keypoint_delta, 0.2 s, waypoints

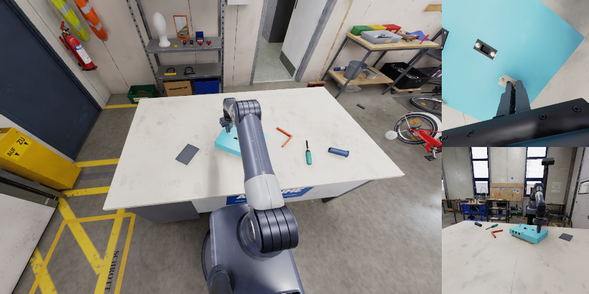R 51 762 693, 0 100 -1, -92 -1 -39, 5. Base. Head -6 54. Camera 842, 0 81 59, 100 0 0

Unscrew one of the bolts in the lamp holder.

R500500500496500498506500502 B500500500
